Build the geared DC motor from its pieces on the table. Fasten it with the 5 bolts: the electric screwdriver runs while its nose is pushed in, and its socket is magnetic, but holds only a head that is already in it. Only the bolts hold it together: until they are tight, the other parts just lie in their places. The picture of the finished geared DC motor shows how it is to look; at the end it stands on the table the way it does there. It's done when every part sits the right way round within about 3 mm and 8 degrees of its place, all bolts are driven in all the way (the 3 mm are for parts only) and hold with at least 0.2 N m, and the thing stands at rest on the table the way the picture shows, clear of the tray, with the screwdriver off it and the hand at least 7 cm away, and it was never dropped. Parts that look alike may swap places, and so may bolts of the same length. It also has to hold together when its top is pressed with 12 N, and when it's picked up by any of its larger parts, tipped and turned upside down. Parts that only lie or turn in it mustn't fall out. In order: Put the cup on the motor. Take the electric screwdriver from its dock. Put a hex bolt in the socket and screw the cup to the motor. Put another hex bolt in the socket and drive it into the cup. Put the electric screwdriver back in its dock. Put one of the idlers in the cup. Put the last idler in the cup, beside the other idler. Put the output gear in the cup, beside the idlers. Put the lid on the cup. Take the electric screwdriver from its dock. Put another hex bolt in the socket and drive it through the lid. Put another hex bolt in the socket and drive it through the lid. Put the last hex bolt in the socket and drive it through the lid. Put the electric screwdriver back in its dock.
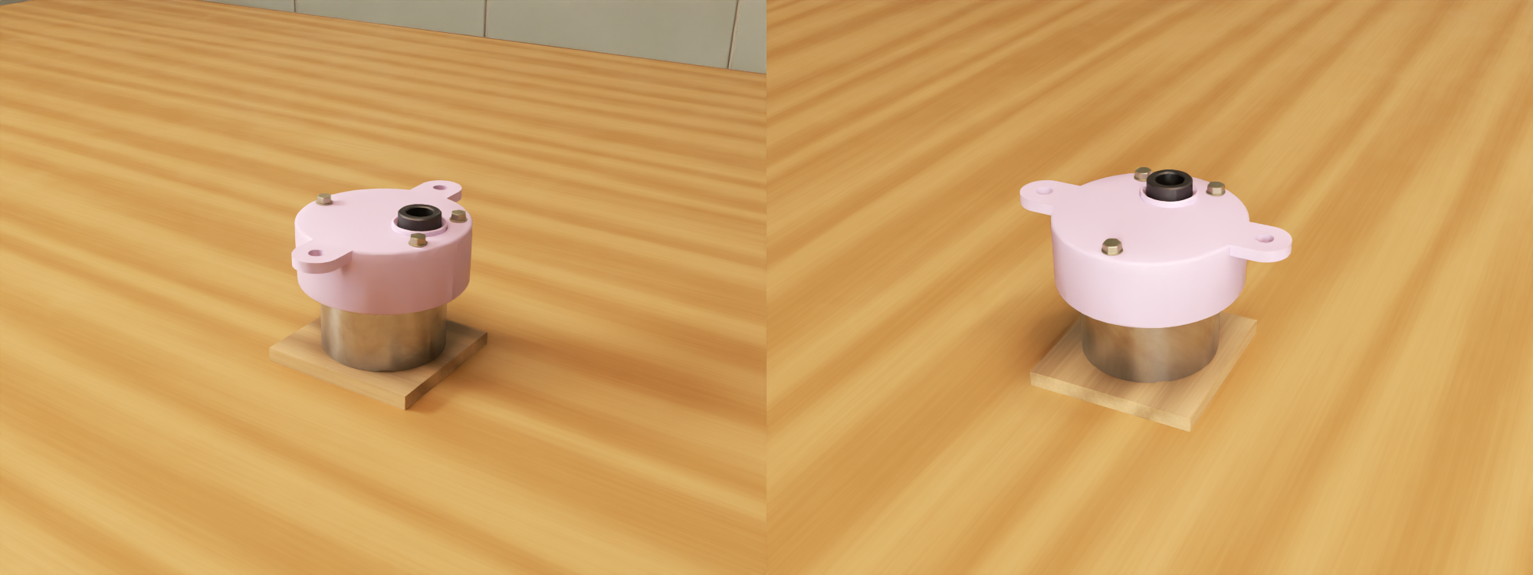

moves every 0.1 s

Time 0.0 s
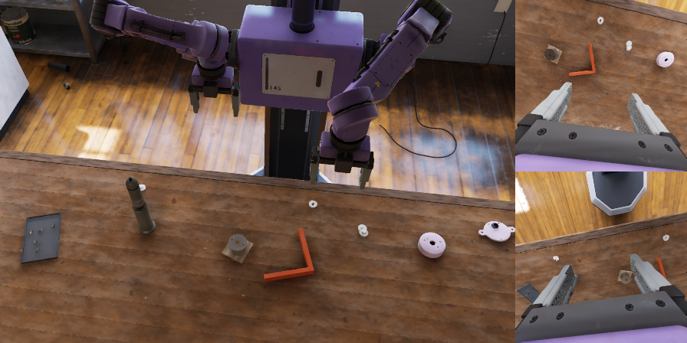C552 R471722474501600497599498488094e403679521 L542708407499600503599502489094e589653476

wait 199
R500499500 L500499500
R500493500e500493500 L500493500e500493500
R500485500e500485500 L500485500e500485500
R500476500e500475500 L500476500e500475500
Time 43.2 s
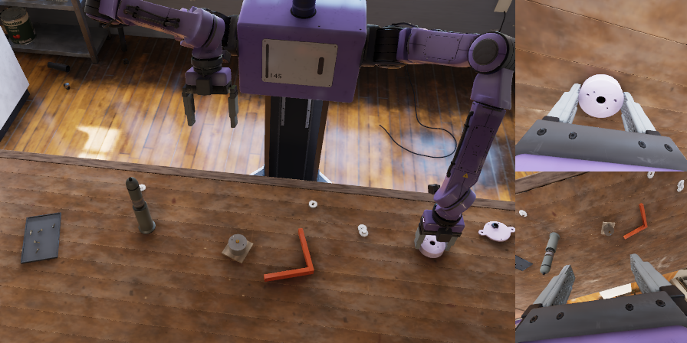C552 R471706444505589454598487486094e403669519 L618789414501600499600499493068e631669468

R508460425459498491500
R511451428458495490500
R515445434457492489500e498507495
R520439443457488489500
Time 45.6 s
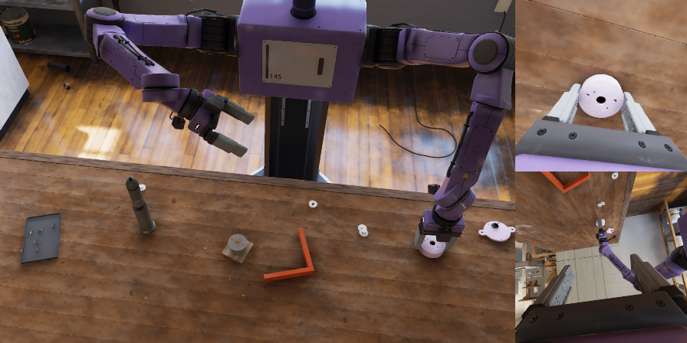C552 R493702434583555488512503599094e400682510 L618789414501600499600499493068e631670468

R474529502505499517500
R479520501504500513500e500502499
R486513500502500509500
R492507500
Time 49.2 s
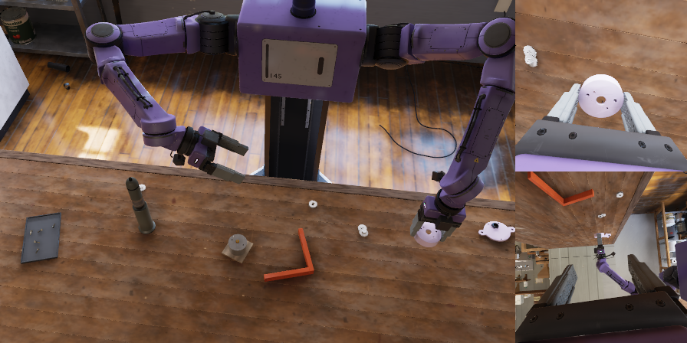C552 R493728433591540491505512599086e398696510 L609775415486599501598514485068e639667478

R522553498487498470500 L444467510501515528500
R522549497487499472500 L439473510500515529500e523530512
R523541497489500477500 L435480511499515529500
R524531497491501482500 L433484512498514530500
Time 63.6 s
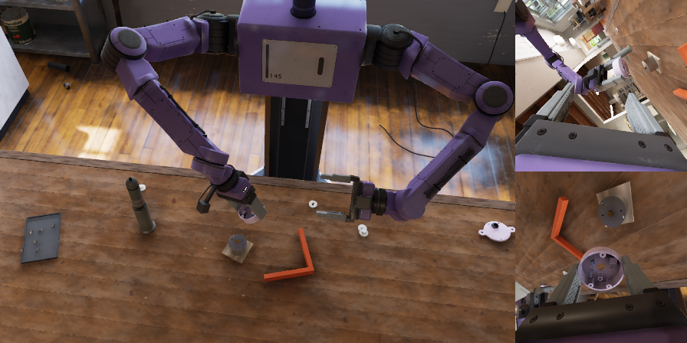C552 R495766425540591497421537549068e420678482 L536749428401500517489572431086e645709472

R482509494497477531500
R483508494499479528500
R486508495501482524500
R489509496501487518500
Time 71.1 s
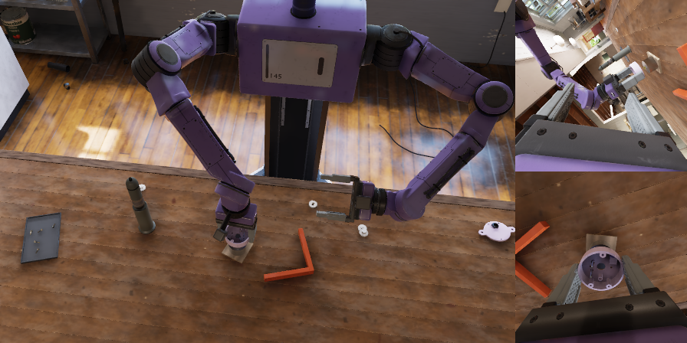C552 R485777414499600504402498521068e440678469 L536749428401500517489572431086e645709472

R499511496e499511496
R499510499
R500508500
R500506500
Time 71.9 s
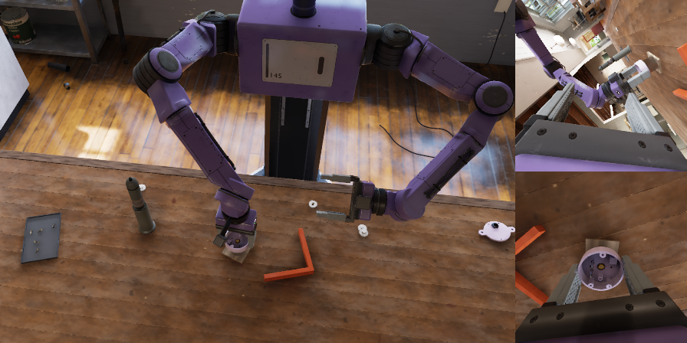C552 R485781413499600504402498521068e440682468 L536749428401500517489572431086e645709472

R500502500
R500502500
R500502501
R500502501
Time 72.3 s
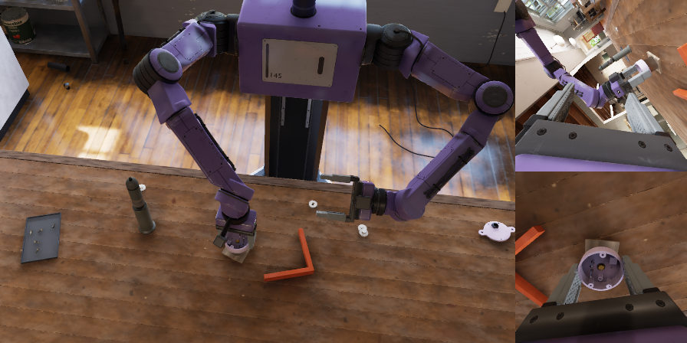C552 R485782413499600504402498521068e440682468 L536749428401500517489572431086e645709472

R500502501
R500502501
R500503501
hold
hold
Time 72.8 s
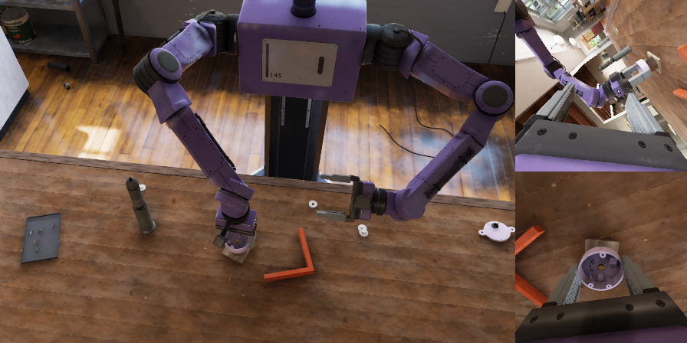C552 R485782413499600503402498521068e440682468 L536749428401500517489572431086e645709472

hold
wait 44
R500503500501500500518 L500499500
L500495500
R500502500 L500490500
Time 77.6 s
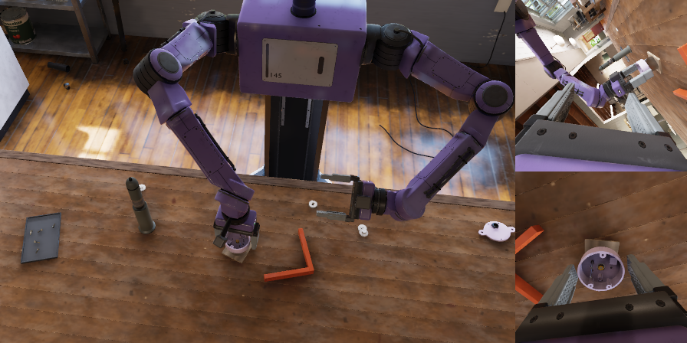C552 R485783413499600504402498521086e440683467 L536749428401500517489572431086e645709472

L500479500
L501467500
R500498501 L501455500
R500496501 L500447500e510486513
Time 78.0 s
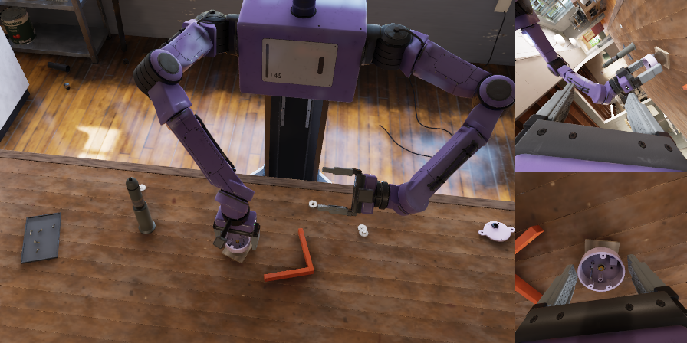C552 R485783413499600504402498521086e440683467 L536740428401500517489572431086e647706474

R500489500 L500443500
R500481500 L500442501
R501470500 L500446501
R500460500 L500451501
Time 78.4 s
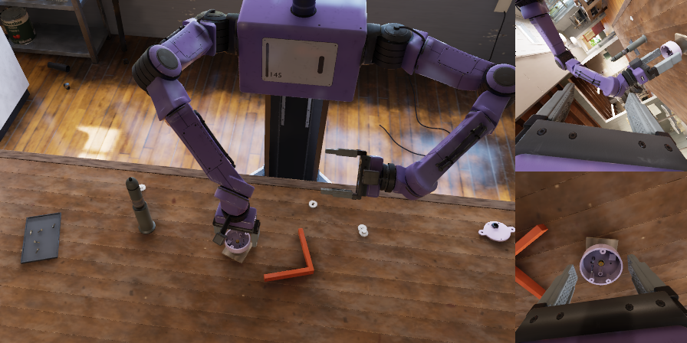C552 R485778413499600504402498521086e440679468 L536722428401501517489572431086e650701478

R500451500 L500462501
R499446500e494477514 L500473501
R500442500 L500484500
R500439500
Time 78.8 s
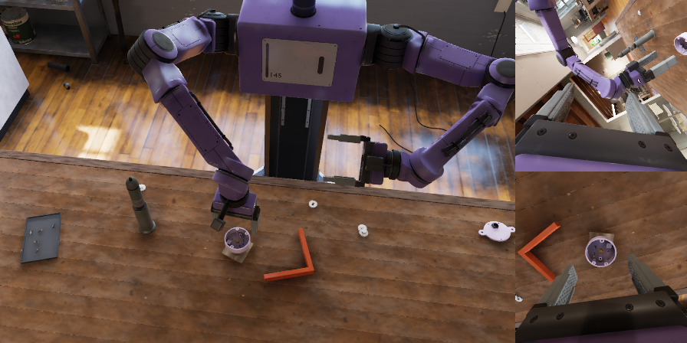C552 R485761413499600503402498521086e438672473 L536712428401501517489572431086e651699479

R500438500
R500438501
R500443500
R500449500
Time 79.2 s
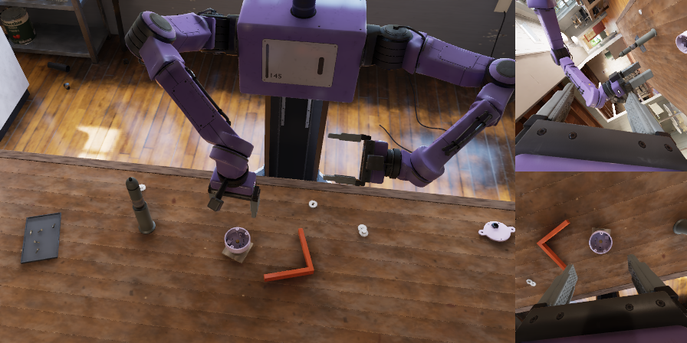C552 R485741413499600503402498521086e438663478 L536711428401500517489572431086e651699479

R500461500
R500472500
R500483500
hold
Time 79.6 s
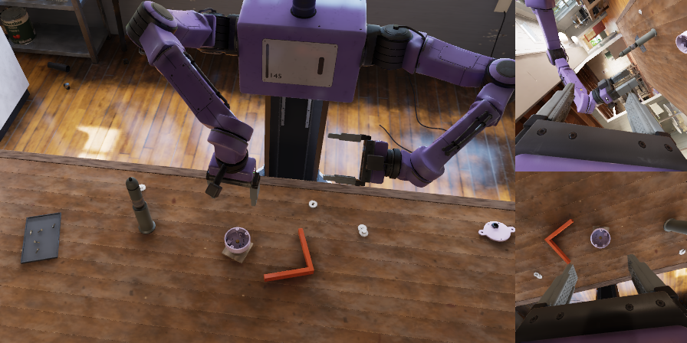C552 R485731413499600504402498521086e439659480 L536711428401500517489572431086e651699479

hold
hold
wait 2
B500500499
R498500500 L499500500 B500500495
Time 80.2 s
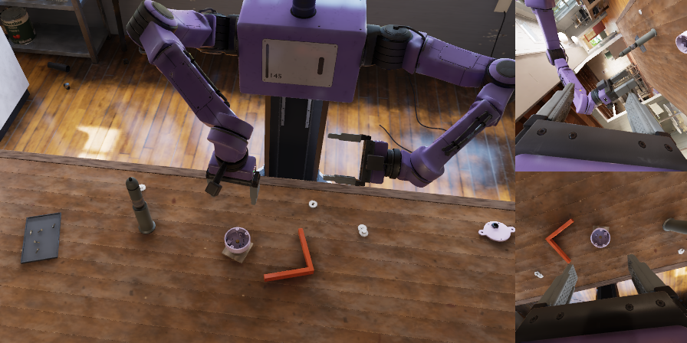C552 R485730413499600504402498521086e439659480 L536711428401500517489572431086e651699479

R495500502500501499500 L495500500500501500500 B500500488
R489500504500503499500 L490500500500502500500 B500500480
R483500506500504499500 L484500500500504500500 B500500471
R479501508500505500500 L481500500500505500500 B500500464
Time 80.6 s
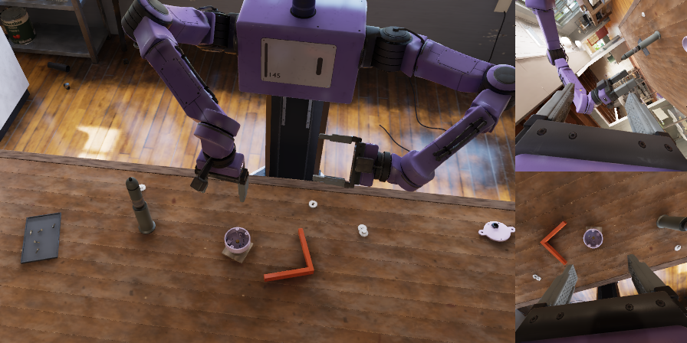C552 R477730416500600504404499528086e434659486 L529711428403500523484572432086e646698471

R478500509500505500500e483501511 L480500501500505500500 B500500456
R480500511500505500500 L481500502500505500500 B500500450
R481499511500504500500 L482499503500504500500 B500500443
R482500512500504500500 L483499503500504500500 B500500437
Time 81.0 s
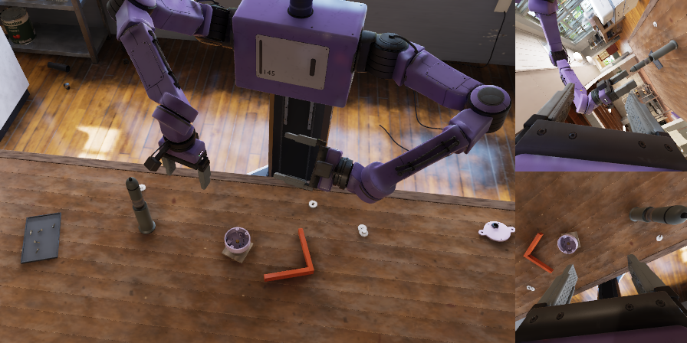C552 R454730428500600504411499545086e423659504 L507711430409500541471572437086e630698451

R483500512500504500500 L484499504500504500500 B500500431
R485500512500504500500 L485500505500504500500 B500500426
R487500512500504500500 L486500505500503500500 B500500421
R489500512 L488500505500503500500 B500500417
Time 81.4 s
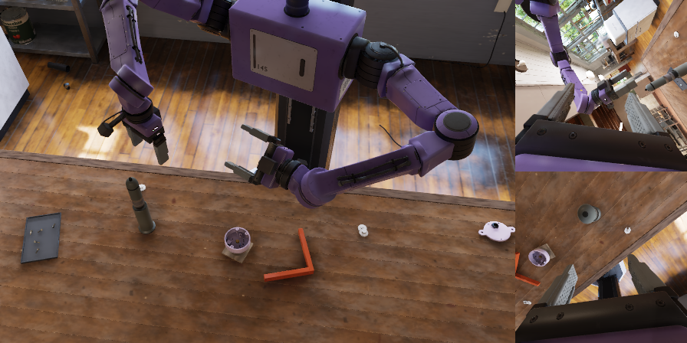C552 R428730450501600503424499566086e415659531 L481711439422500562457572446086e605697431

R491500511500503500500 L489500506 B500500414
R493499510 L492500505500502500500 B500500412
R495500508501502500500 L493500505500502500500 B500500410
R496499507 L495499504 B500500409
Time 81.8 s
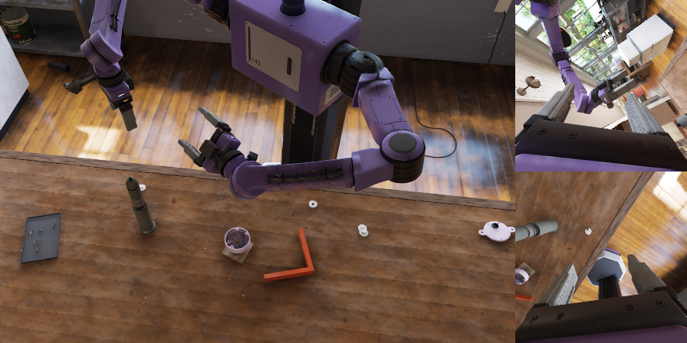C552 R407730481502600503445499583086e415659563 L455711456441500581444572459086e572697415

R498500506501501500500 L497499504 B500500408
R499500504500501500500 L498500503500501500500 B500500408
R500500503 B500500409
R500499500 B500500411
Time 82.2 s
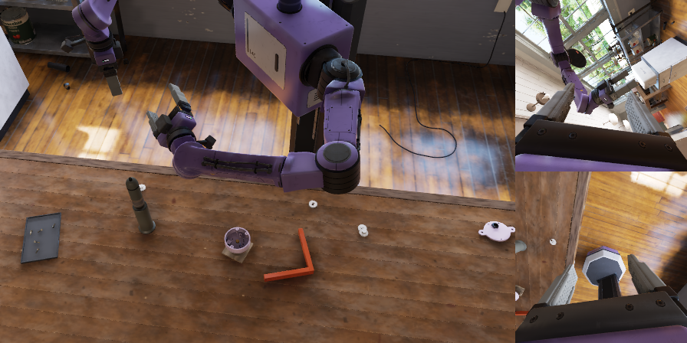C552 R396730516503600503469499595086e424659592 L435711479465500594435572476086e537697409

R501499498 L502500498500499500500 B500500413
R501499495500499501500 L503500497 B500500416
R501500493 L503499494499498500500 B500500420
R501500491500498500500 L504499493 B500500425
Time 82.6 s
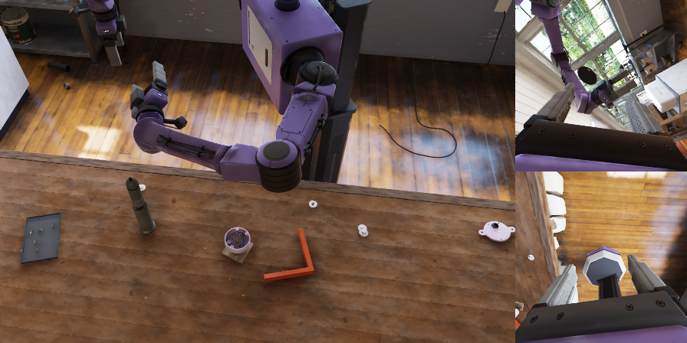C552 R393730547503600502491499600086e438658615 L423711502487500599431572491086e507697411

R500500489500498500500 L504499491500498500500 B500500430
R499500487500497500500 L504500490500497500500 B500500436
R499500485500497500500 L504500488 B500500442
R498500483500496500500 L504500486500496500500 B500500448
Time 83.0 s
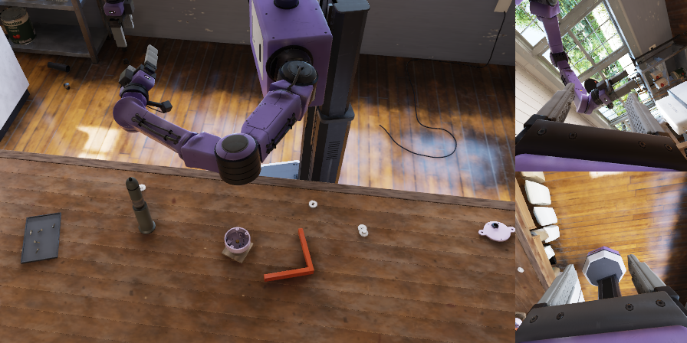C552 R395730568504600501507499600086e451658627 L418711519502501600431572501086e486697415

R498499482500496500500 L504500485500496500500 B500500455
R496499481500496500500 L503500484500496500500 B500500463
R496500479500496500500 L503500483500496500500 B500500471
R495500479500496500500 L503500482500496500500 B500500478
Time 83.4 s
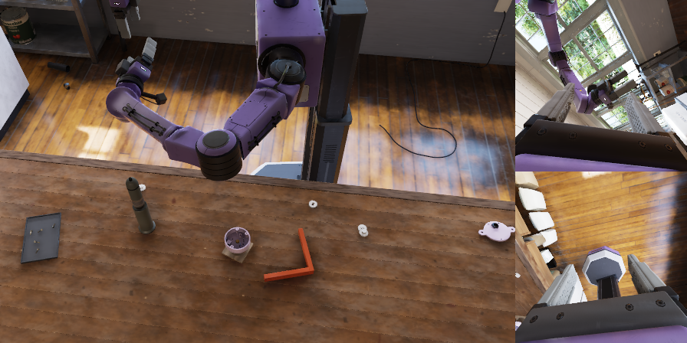C552 R397730577504600501513499599086e458659631 L417711527509501600431572506086e477697418

R495500478500495500500 L503500481500495500500 B500500486
R495500478500495500500 L503500481500495500500 B501500494
R496500478500495500500 L504500482500496500500 B507500499
R496500481500496501500 L503500484500496500500 B519500500
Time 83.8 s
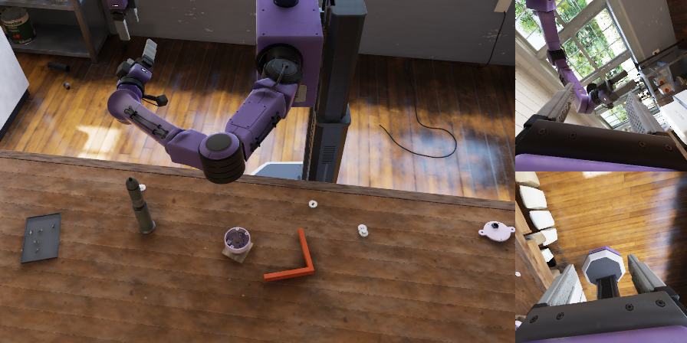C552 R396730573504600501510498599086e457659627 L417711524506501600431572504086e479698416

R495501486 L500500488 B533500500
R493503492500498500500 L496502493 B546500500
R494503496 B557500501
B564500500
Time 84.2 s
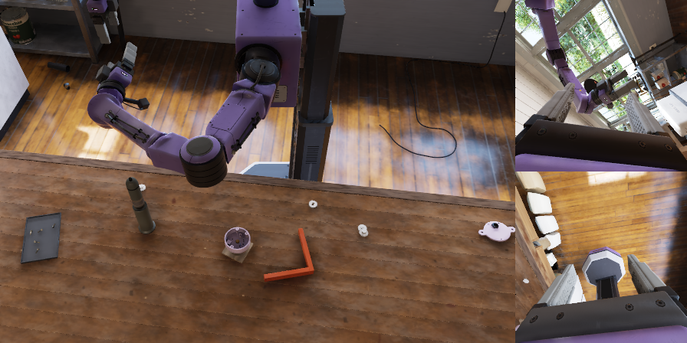C552 R379730570503600501508498600086e439659624 L401711521504501600431572502086e466698414

B568500500
B567500500
B564500500
B557500500
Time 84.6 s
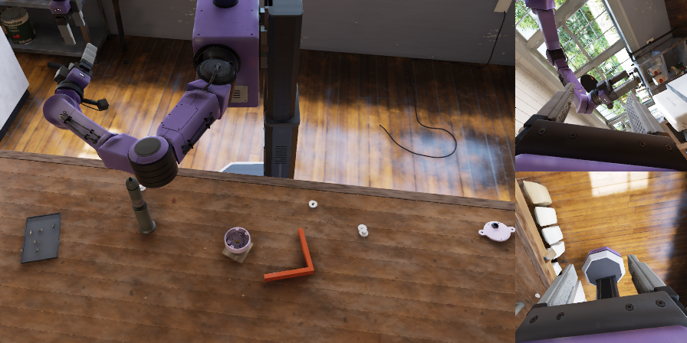C552 R352730569504600501507498600086e413659624 L373711520504501600431572502086e440698414

B547500500
B534500500
L504498500 B520500500
B508500502
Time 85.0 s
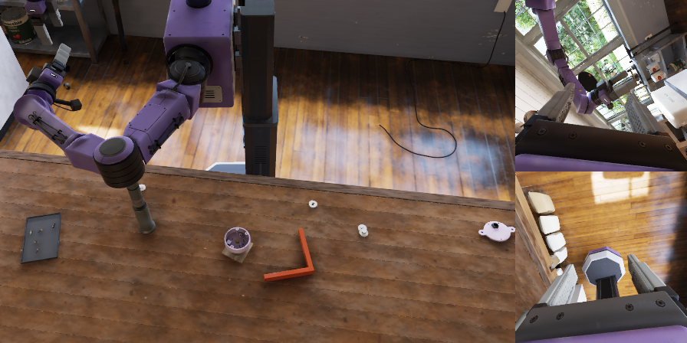C552 R336730569504600501507498600086e398659624 L358712520504501600431572502086e424698414

R503498498 L505498498500499501500 B501500507
R501498493500499500500 L504499494500498501500 B499500515
R498499485500497500500 L503500488500497500500 B499500525
R496500478500496500500 L503500482501496500500 B500500535
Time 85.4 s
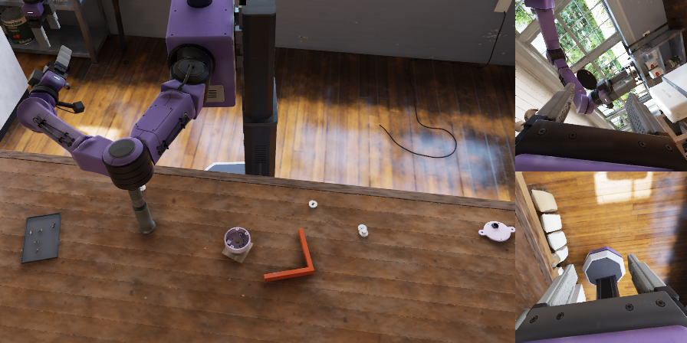C552 R336730563504600501503499600086e394659620 L360711515499501600430572498086e431698411

R497501474500495500500e492506483 L505500479501495500500 B500500544
R499500473500495500500 L507500478500494500500 B500500551
R500500474500495500500 L508500480500495500500 B500500558
R501499477500495500500 L509499482500495500500 B500500565
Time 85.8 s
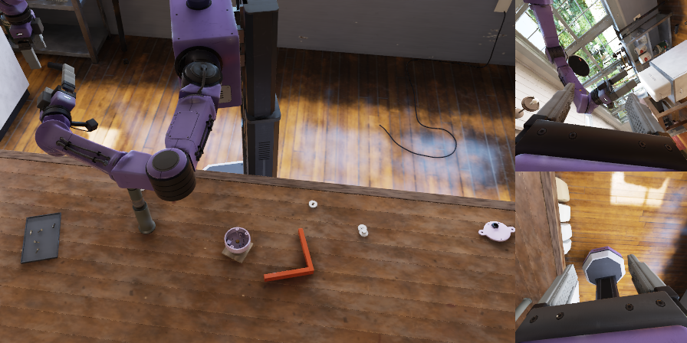C552 R334730536504600502484498599086e382661602 L367711494479501598432572485086e457700406

R501500478500495500500 L509499484500496500500 B500500572
R503500479500495500500 L509500485500496500500 B500500577
R504499481500496501500 L509500487500496500500 B500500582
R505500484500497501500 L509500489500497500500 B500500585
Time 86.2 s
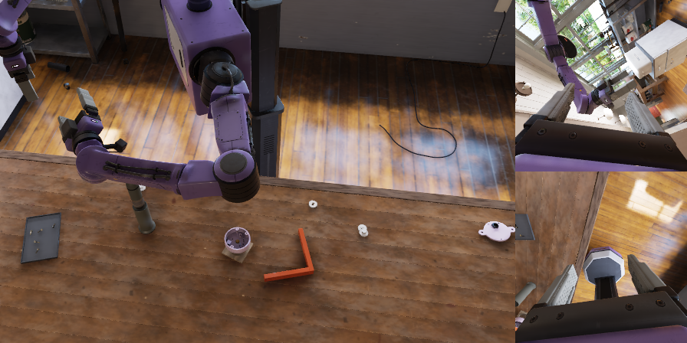C552 R340730501503600503459498591086e372662576 L383711469455500589438572468086e492701407

R505500487499497500500 L508499492500497500500 B500500588
R504500491499498500500 L507500494 B500500589
R504500493499498500500 L505500496500498500500 B500500591
L504500498 B500500590
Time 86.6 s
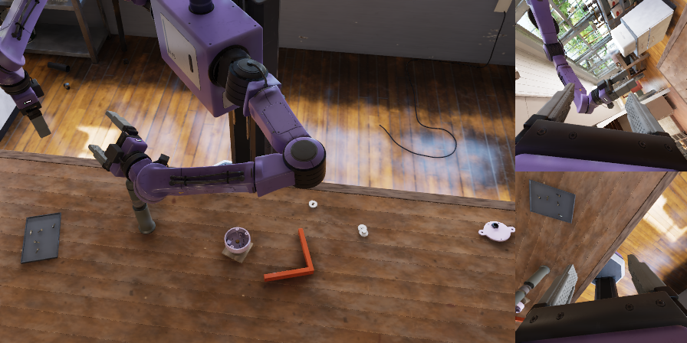C552 R356730467502600504436499577086e368663548 L406711448432500574449572453086e528702418

R502499498 B500500589
R500499500500500500500 L500500501 B500500587
R498499502 L498500502 B500500584
R496500504500501500500 L495500503500501500500 B500500580
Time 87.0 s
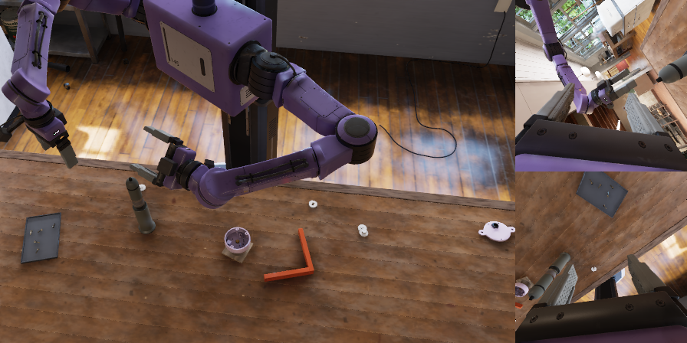C552 R378730441501600504419499558086e370663523 L431711435416500555462572442086e557702436

R493500507500502500500 L493500503500502500500 B500500574
R491500508500503500500 L490499503500503500500 B500500569
R488500510500503500500 L488499504500503500500 B500500562
R486500510500503500500 L486500503500503500500 B500500555
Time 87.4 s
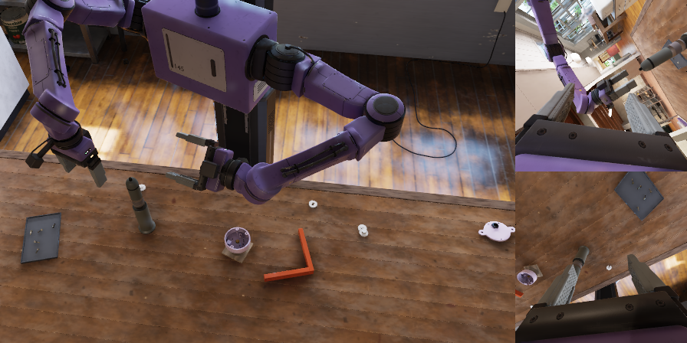C552 R397730427500600504410498544086e374662506 L450711430408500540473572436086e574701452

R483500511500504500500 L484500503500504500500 B500500547
R482500512500505500500 L482500503500505500500 B500500538
R479500512500505500500 L480500503500505500500 B500500530
R478500513500505500500 L479500503500505500500 B500500520
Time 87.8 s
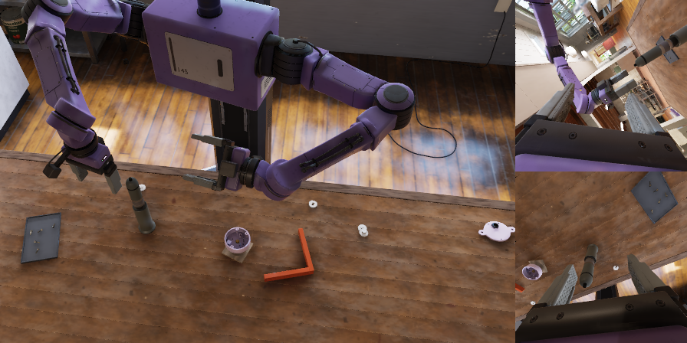C552 R405730422500600504407498538086e374661498 L458711428406500534477572435086e579700459

R477500513500505500500 L478500503500505500500 B500500512
R477500513500505500500 L478500503500505500500
R479500512500505500500e484499513 L479499503500505500500
R483500510500504500500 L484499503
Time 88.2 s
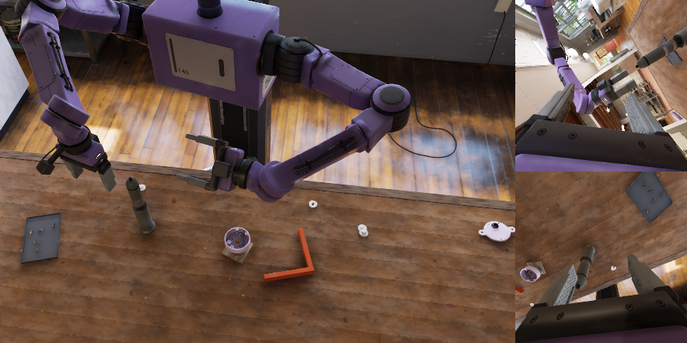C552 R400730425500600503409499541086e370660501 L453711429407500537474572436086e576698455

R488500508501503500500 L489500502500502500500
L495500501500501500500
L498500501
hold
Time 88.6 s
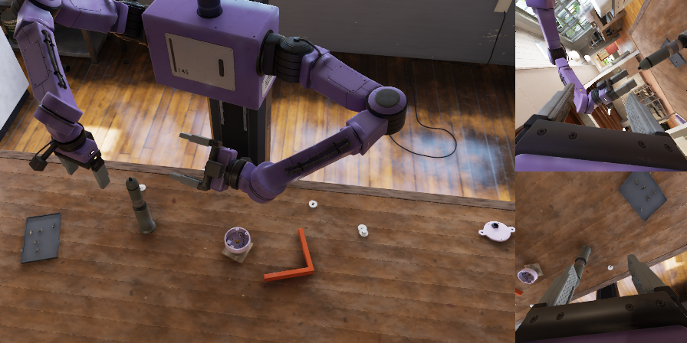C552 R397730427500600504410498543086e368660503 L450711430408500539473572436086e574698452

hold
hold
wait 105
R500500500500500500494 L500500500500500500494
R497503500500502500500 L499501500497500500500
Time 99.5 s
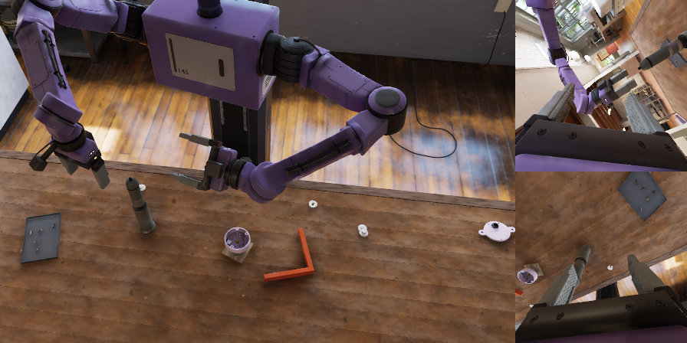C552 R397730427500600504410498543080e368660503 L450711430408500539473572436081e574698452

R493508500500504500494 L497502500493500499494
R484516499500509500500 L494503501486501498500
R476524499500513500494 L490504501479501496494
R466533499499518500500 L487506501471502495500
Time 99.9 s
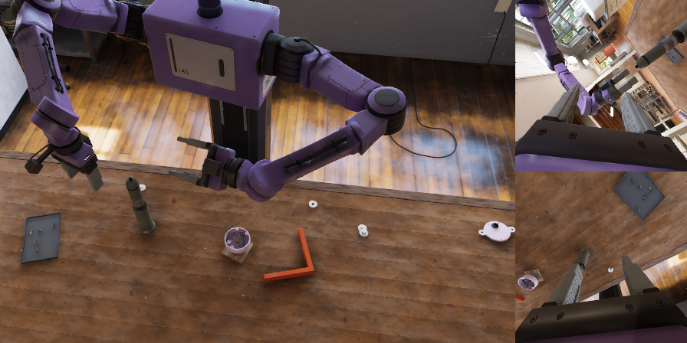C552 R393734427500600504413498550068e366661503 L449712430408506539473564428069e573697452

R459539499499521501494 L484508501466504494494
R456542499499523501500 L484509502463506494500
R455543498499524501494 L484509501462508493497
R455544498499524500500 L485510501462510493500
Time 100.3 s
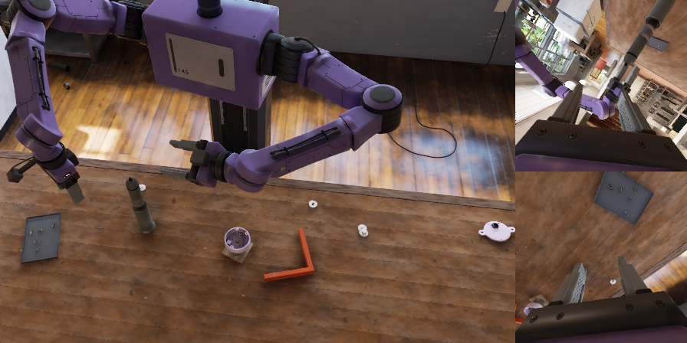C552 R380747426501600504428498570056e362666503 L444715430412527538472534410060e569692449

R456544498499524500494 L485509501462511493500
R457544498499524500500 L485509501463513493500
R458543498499523501494e490524495 L485508501464515493500
R463539498499520501500 L485508500465517492500
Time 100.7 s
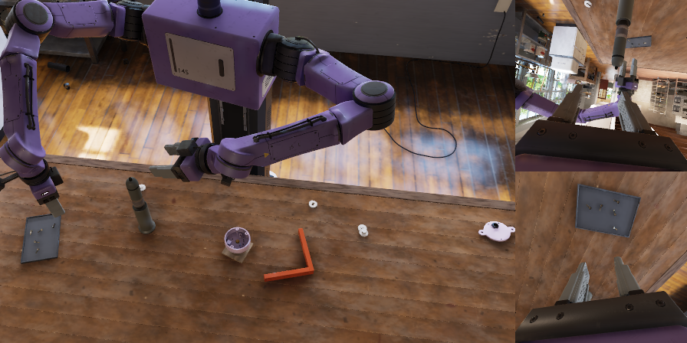C552 R366761425502600503449499586044e359672502 L439718430420549534460497408060e563686445

R470534499499516501494 L485508500466518492500
R480526499499511500500 L486508500467520491500
R488518500499506500494 L487508501468521491500
L487508501469523490500
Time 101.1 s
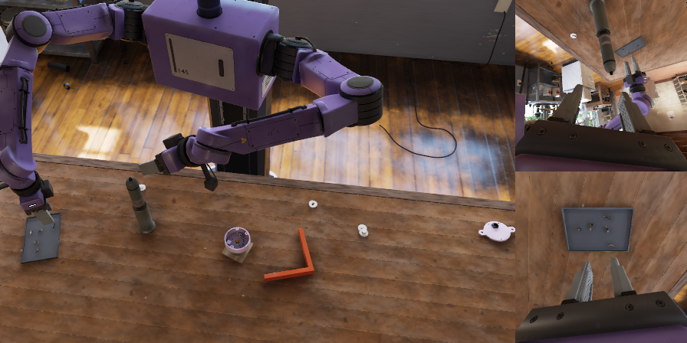C552 R358771424502600502463499593032e357678500 L435721430432568528440470426060e553679442

R499504500500501501494 L487508500470524490500
R500501500 L487508500472525490500e465485492
R500500500500500500494 L487507500473526490500
L487507500475528489500
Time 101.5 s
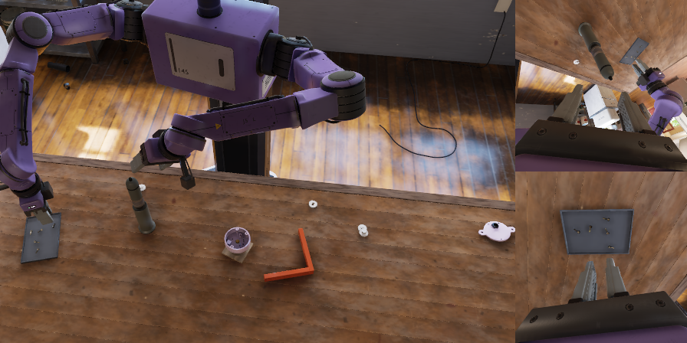C552 R357772424501600502464499593020e357679500 L430723430447582521419459457060e543674440

R500500500500500500494 L487507500476529488500
R500500500500500500500 L486506500477530487500
R500500500500500500495 L486506500479531487500
L487505500481532486500
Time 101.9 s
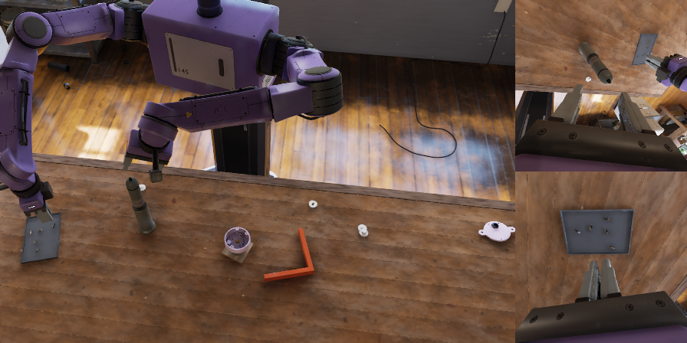C552 R357772424502600502464499593008e357679500 L426725430465593512406465498060e529670439

L488506500483532486500e456496501
L488505500484533485500
L487505500486533485500
L488504500488531485500
